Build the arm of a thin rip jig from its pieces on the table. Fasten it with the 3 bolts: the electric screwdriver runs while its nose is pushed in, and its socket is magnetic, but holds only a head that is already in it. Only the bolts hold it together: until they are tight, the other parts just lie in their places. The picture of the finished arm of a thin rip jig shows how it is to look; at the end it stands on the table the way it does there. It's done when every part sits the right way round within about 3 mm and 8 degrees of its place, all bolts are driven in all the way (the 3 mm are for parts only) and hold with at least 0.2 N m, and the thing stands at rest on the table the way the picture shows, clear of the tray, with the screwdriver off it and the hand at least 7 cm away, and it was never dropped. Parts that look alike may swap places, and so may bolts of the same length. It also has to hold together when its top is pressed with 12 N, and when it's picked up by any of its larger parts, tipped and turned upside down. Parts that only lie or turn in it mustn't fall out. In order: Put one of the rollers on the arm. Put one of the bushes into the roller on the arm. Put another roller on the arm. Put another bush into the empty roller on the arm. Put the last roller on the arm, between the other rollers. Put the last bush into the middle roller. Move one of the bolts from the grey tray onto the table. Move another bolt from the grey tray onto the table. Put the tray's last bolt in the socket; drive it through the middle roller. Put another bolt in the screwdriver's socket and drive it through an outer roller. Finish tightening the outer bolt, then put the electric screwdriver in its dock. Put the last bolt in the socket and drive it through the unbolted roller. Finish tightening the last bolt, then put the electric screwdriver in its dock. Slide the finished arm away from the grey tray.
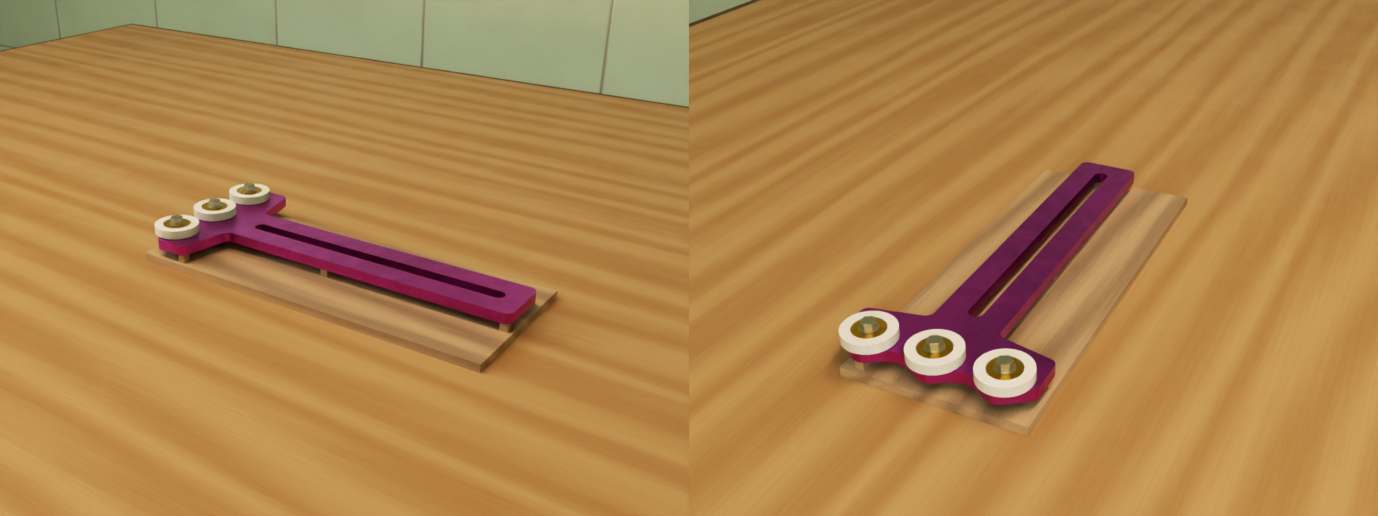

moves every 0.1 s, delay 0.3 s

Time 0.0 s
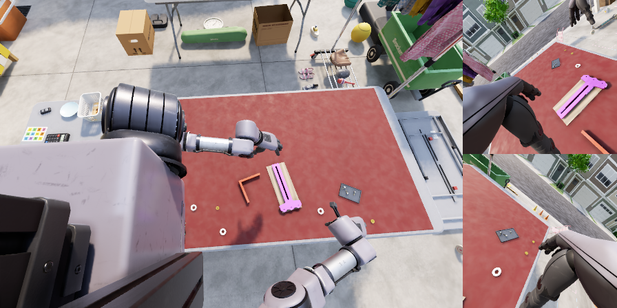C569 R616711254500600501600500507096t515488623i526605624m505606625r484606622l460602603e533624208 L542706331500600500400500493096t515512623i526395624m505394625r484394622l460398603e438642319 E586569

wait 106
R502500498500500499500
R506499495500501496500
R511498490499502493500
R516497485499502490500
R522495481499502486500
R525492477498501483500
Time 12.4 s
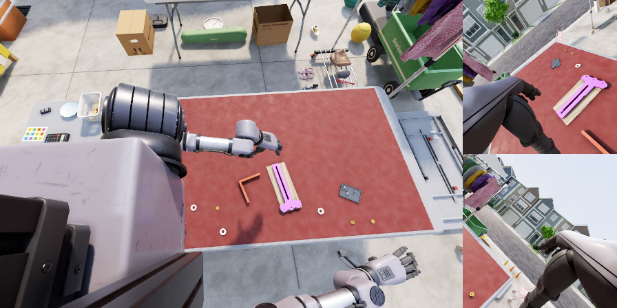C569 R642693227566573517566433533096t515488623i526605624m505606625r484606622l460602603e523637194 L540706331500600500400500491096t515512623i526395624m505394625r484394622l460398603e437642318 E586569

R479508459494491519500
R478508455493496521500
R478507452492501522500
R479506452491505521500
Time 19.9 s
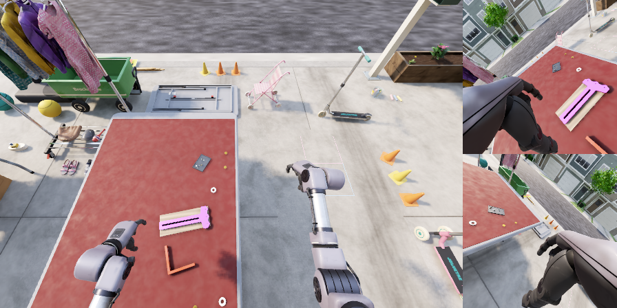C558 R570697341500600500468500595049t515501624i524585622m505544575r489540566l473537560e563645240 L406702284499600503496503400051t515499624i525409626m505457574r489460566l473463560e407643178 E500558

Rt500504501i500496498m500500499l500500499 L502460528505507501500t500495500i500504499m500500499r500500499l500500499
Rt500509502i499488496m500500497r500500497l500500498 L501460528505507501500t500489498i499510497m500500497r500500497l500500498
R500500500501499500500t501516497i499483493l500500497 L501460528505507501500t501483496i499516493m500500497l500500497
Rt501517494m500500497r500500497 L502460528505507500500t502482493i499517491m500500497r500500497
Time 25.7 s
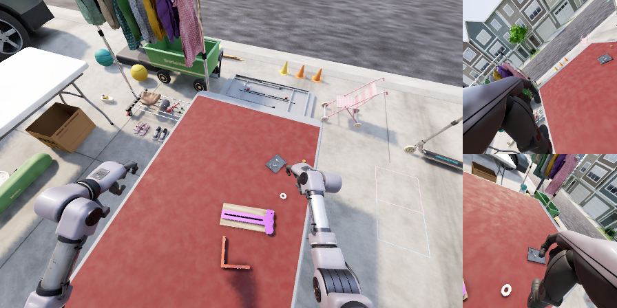C558 R576705342500600501467499594026t516518608i523575610m505544574r489540566l473537560e569646242 L414656321500597526465524409026t515482608i523425610m505457574r489460566l473463560e397639211 E500558

R500534502e503572499 L501534499e481557507
R500531502e504575499 L500532500e478559508
R501530503e504578499 L500530500e476560509
R501527503e504579499 L501526499e474559509
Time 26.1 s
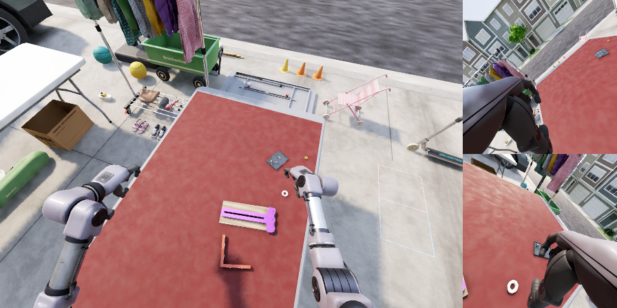C558 R571710343500600502467498594026t516518608i523575610m505544574r489540566l473537560e565644243 L410661322500597526466524409026t515482608i523425610m505457574r489460566l473463560e396639210 E500558

R500522503e504577498 L501522499e473557510
R500519503e504575498 L500519500e473554510
R500515503e505570498 L500514500e472549510
R501510503e505562499 L500509500e474543510
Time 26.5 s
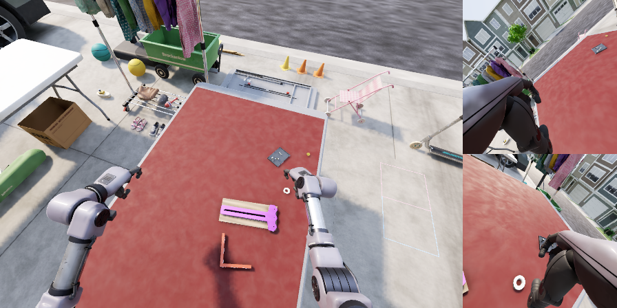C557 R572712345500600503467498594026t516518608i523575610m505544574r489540566l473537560e565645245 L410664324500597526465524409026t515482608i523425610m505457574r489460566l473463560e398641212 E500558

Re504552499 Le476534509
Re504542500 Le479526508
Re503531500 Le484519506
Re502521501 Le489513504
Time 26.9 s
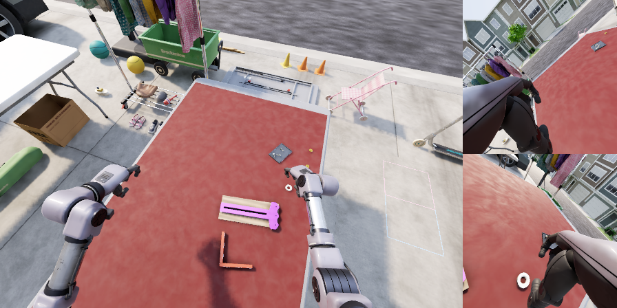C558 R575709341500600502467498594026t516518608i523575610m505544574r489540566l473537560e568646240 L413660320500597526466524409026t515482608i523425610m505457574r489460566l473463560e400641208 E500558

hold
L500500500
hold
R500502500
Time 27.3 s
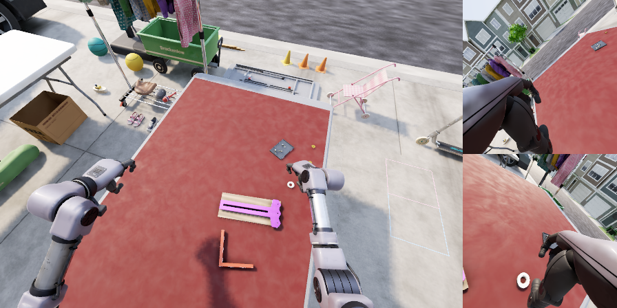C558 R571702344500600501466499594026t516518608i523575610m505544574r489540566l473537560e565649243 L409653322500597526466524409026t515482608i523425610m505457574r489460566l473463560e391640212 E500558

hold
hold
hold
hold
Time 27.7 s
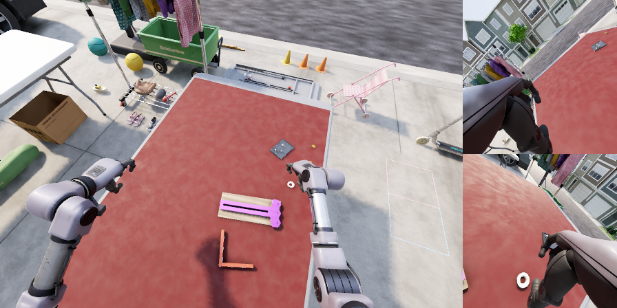C558 R571701345500600500466499594026t516518608i523575610m505544574r489540566l473537560e565649244 L409652322500597526466524409026t515482608i523425610m505457574r489460566l473463560e391639212 E500558

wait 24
R500501500
R500505500
R500510499
R501518498
R502525498
R502526499
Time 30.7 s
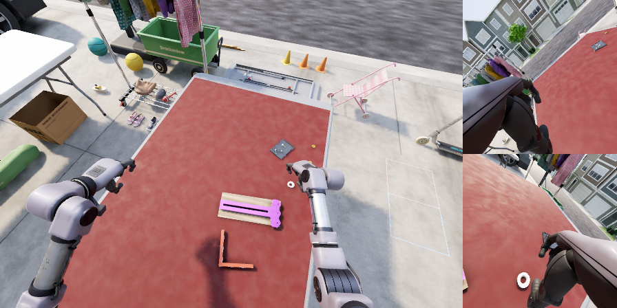C558 R571702345500600501466499594026t516518608i523575610m505544574r489540566l473537560e565649244 L409653322500597526466524409026t515482608i523425610m505457574r489460566l473463560e391639212 E500558

R502524500
R501517500
R500511500
R500506500
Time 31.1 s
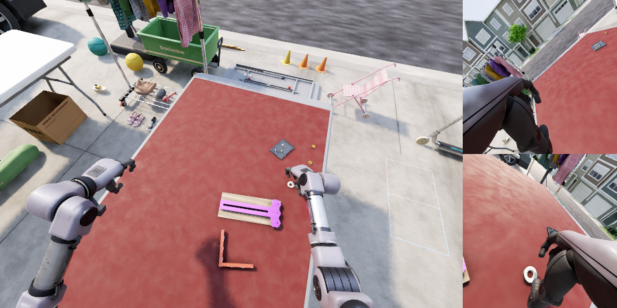C558 R573710339499600500467500594026t516518608i523575610m505544574r489540566l473537560e566646240 L411651318500597526466524409026t515482608i523425610m505457574r489460566l473463560e392638209 E500558

R500504500
hold
hold
hold
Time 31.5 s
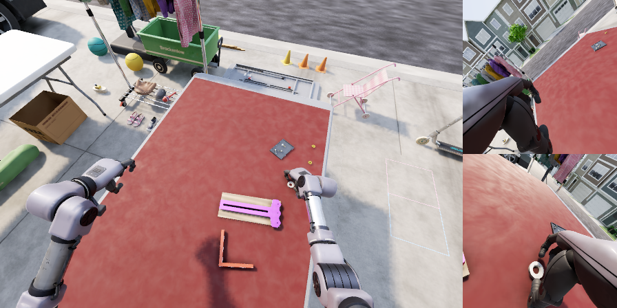C558 R572717344500600500466499594026t516518608i523575610m505544574r489540566l473537560e565647246 L409653322500597526466524409026t515482608i523425610m505457574r489460566l473463560e391639212 E500558

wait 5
R500501500
hold
R500502501
R501504500
R501505500
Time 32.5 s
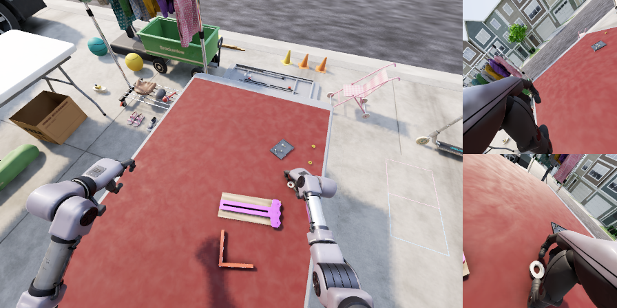C558 R572718344500600500466499594026t516518608i523575610m505544574r489540566l473537560e565647246 L409653322500597526466524409026t515482608i523425610m505457574r489460566l473463560e391639212 E500558

R500504500
R500504500
R500504500
R500500500
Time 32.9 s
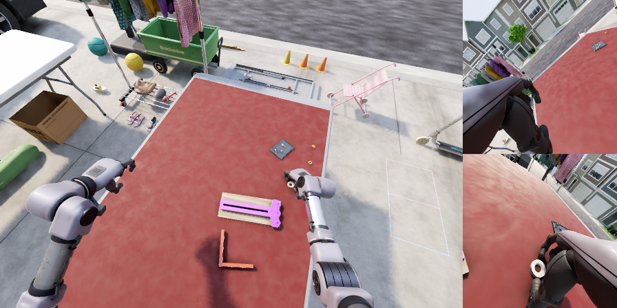C558 R572720344500600501466499594026t516518608i523575610m505544574r489540566l473537560e565647247 L409653322500597526466524409026t515482608i523425610m505457574r489460566l473463560e391639212 E500558

hold
hold
R500500500
Ri500501501
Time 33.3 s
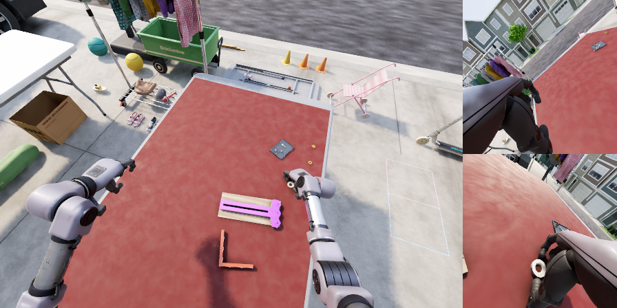C558 R572720344500600501466499594026t516518608i523574609m505544574r489540566l473537560e565647248 L409653322500597526466524409026t515482608i523425610m505457574r489460566l473463560e391640212 E500558

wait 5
Ri500502500
hold
hold
Ri500501501
hold
hold
Rt500501500i500500501
R499500499i500499500
R499499498t500501500
Rt500505500i500496499
Ri500495500
Ri500495500
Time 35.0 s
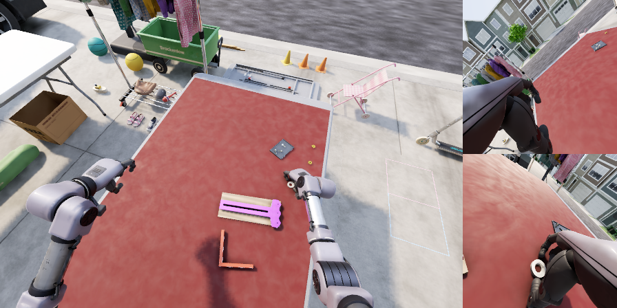C558 R572720344500600501466499594026t516519608i523575610m505544574r489540566l473537560e565647247 L409653322500597526466524409026t515482608i523425610m505457574r489460566l473463560e391640212 E500558

Rt500502500i500495500
Ri500495500
Rt500501500i500495500
Rt500499500i500499500
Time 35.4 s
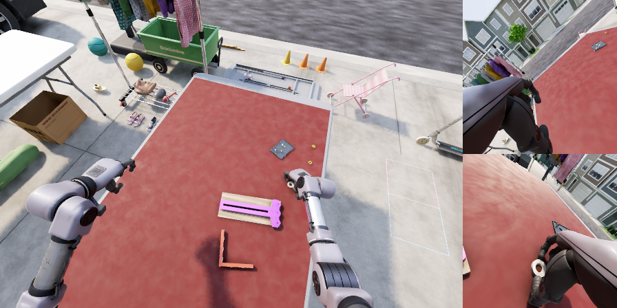C558 R571720344500600501466499594019t516523608i523570610m505544574r489540566l473537560e565647247 L409653322500597526466524409026t515482608i523425610m505457574r489460566l473463560e391639212 E500558

Rt500501500i500498499m500500499l500500499
Rt500503499i500497498m500500497r500500497l500500497
hold
Rt500504499i499496499m500500497r500500497l500500497
Rm500500497r500500497l500500498
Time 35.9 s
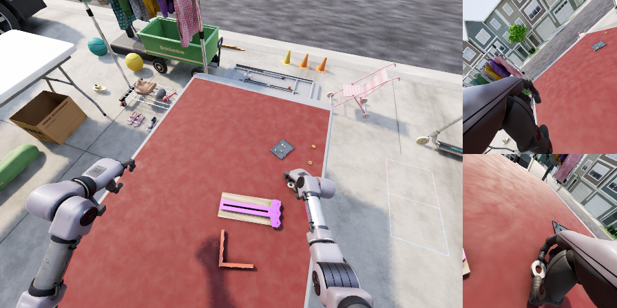C558 R571720344500600501466499594017t516523608i523566610m505544574r489540566l473537560e565647247 L409653322500597526466524409026t515482608i523425610m505457574r489460566l473463560e391639212 E500558

Rm500500497l500500498
Rm500500497r500500497l500501498
Rm500500497r500501498
hold
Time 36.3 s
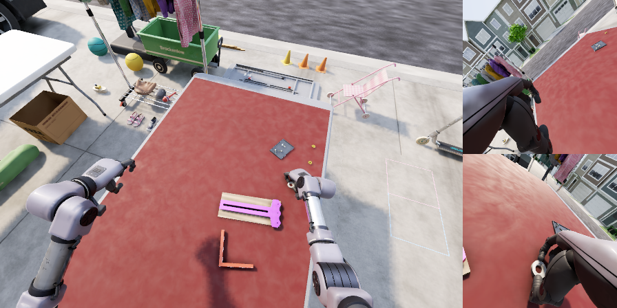C558 R571719344500600501466499594015t515525608i523566609m505544570r489540562l473537556e565647247 L409653322500597526466524409026t515482608i523425610m505457574r489460566l473463560e391639212 E500558

Rr500501499l500501499
Rr500501499
hold
hold
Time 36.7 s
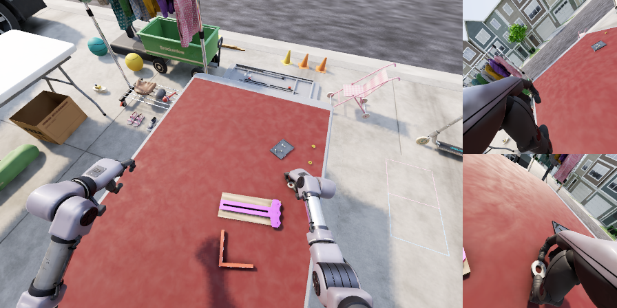C558 R571719344500600501466499594015t515525608i523566610m505544566r488541558l473539553e565647247 L409653322500597526466524409026t515482608i523425610m505457574r489460566l473463560e391640212 E500558

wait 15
R500500500
R500499500
R500496499i500495498
R499492499t501505499i500494498m500501499r500500499l500501499
R498489497m500501498r500501499
R495487494500499500500t501505498r500501499l500501499
R491485489500497500500l500500499
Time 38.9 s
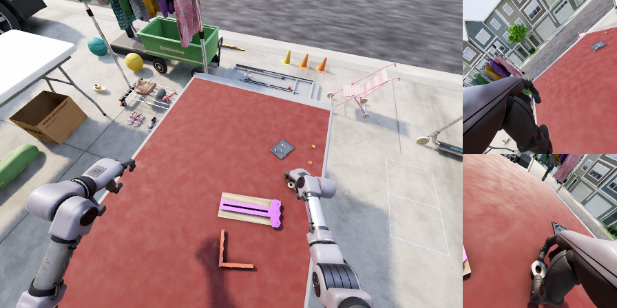C558 R571718344500600500466499594015t515525608i523566610m505544566r488542558l473539553e565647246 L409653322500597526466524409026t515482608i523425610m505457574r489460566l473463560e391639212 E500558

R488483483500496500500m500500499r500500499
R485482479500496500500
R481483474500495501500
R479486472499494501500
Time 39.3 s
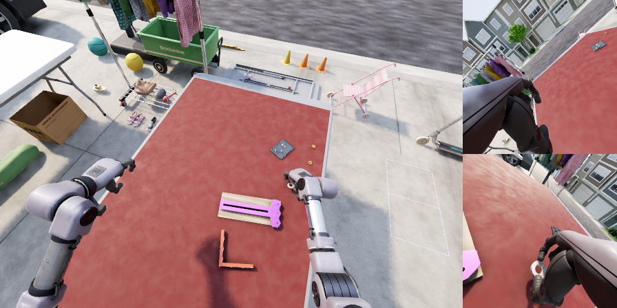C558 R569712340500600501463499593015t515525609i523565610m505545564r488543557l472540552e564650241 L409653322500597526466524409026t515482608i523425610m505457574r489460566l473463560e391639212 E500558

R479488472499494500500
R481491476499495500500
R484492480499496501500
R489494485499497501500
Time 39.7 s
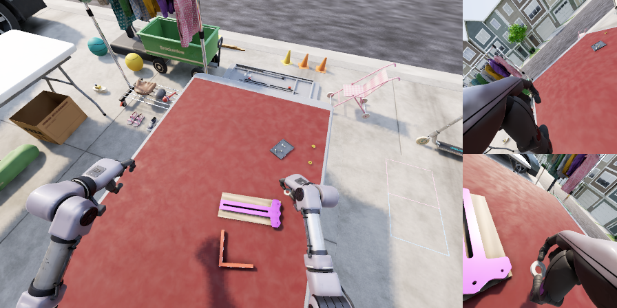C558 R561705328500600501456499590015t515525609i523565610m505545563r488543556l472540551e561655229 L409653322500597526466524409026t515482608i523425610m505457574r489460566l473463560e391639212 E500558

R493496490500497500500
R496498494500498500500
hold
hold
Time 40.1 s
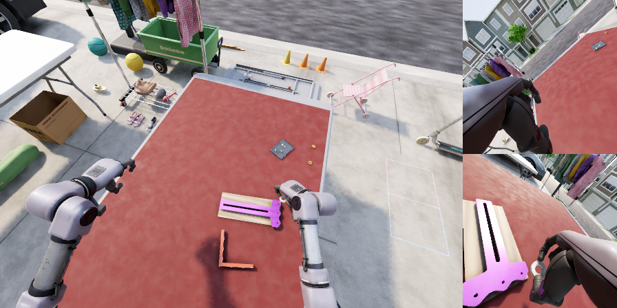C558 R556700315500600500452500588015t515525609i523565610m505545563r488543556l472540551e558655217 L411651318500597526466524409026t515482608i523425610m505457574r489460566l473463560e392638209 E500558

hold
hold
hold
hold
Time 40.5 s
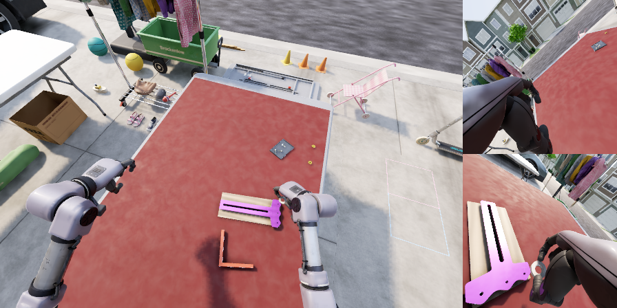C558 R554701319500600500450500587015t515525609i523565610m505545563r488543556l472540551e556657220 L409653322500597526466524409026t515482608i523425610m505457574r489460566l473463560e391639212 E500558

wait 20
R499502500
R498506500499500501500
R497511500
R497517500499500502500
R496519500499500502500
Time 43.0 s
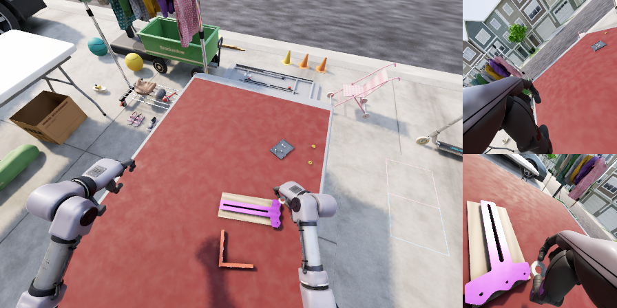C558 R553702319499600500450500587015t515525609i523565610m505545563r488543556l472540551e556657220 L409653322500597526466524409026t515482608i523425610m505457574r489460566l473463560e391640212 E500558

R497519500499500502500t502505498
R498515500499500501500
R500510500
R500506500t501505498
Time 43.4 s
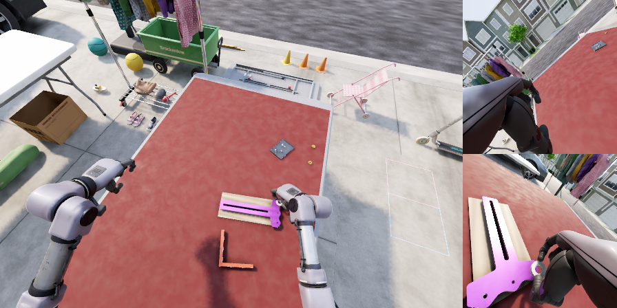C558 R552709319497600498450500587015t515525609i523565610m505545563r488543556l472540551e556657221 L409653322500597526466524409026t515482608i523425610m505457574r489460566l473463560e391639212 E500558

R500504500
hold
R500501500
Rt500505498
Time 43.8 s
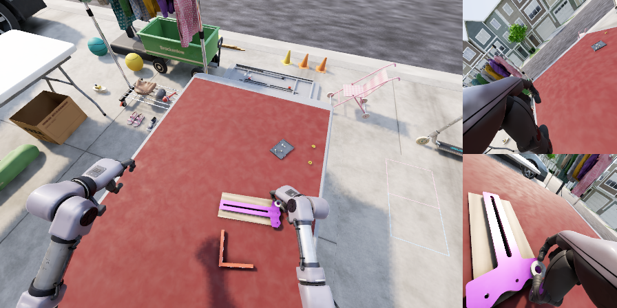C558 R552713319496600497450501587015t516525609i523565610m505545563r488543556l472540551e556657222 L409653322500597526466524409026t515482608i523425610m505457574r489460566l473463560e391640212 E500558

hold
hold
hold
hold
hold
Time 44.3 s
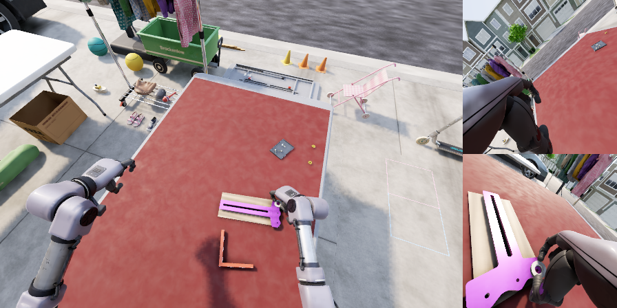C558 R552714319496600497450500587015t516525609i523565610m505545563r488543556l472540551e556657222 L409653322500597526466524409026t515482608i523425610m505457574r489460566l473463560e391639212 E500558

Rt501503499i500496498
Rt500501500i500499500
Rt500499500i500501500
hold
Rt500498500i500502500
Ri500503500m500499504r500499504l500499503
